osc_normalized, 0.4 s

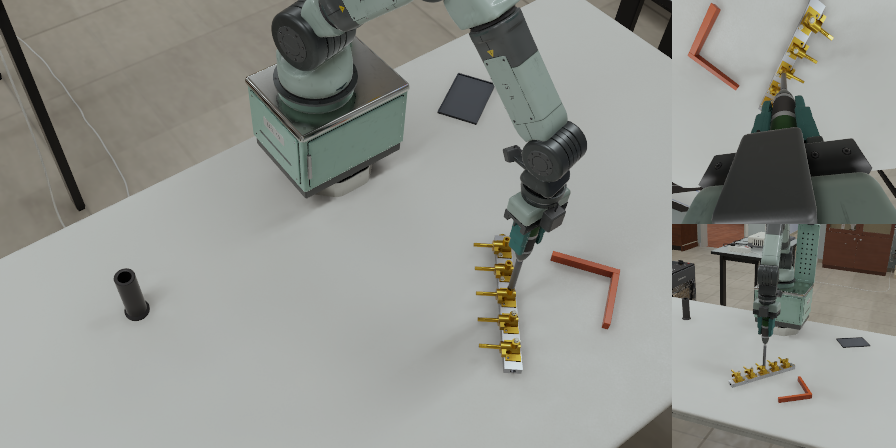R 491 75 201, 0 0 -100, 0 -100 0, 31. Camera 962 -648 1276, -50 35 -79, 57 82 0

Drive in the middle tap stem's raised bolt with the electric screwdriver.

[0.004, 0.000, 0.022, 0.000, 0.000, 0.000, 0.53]
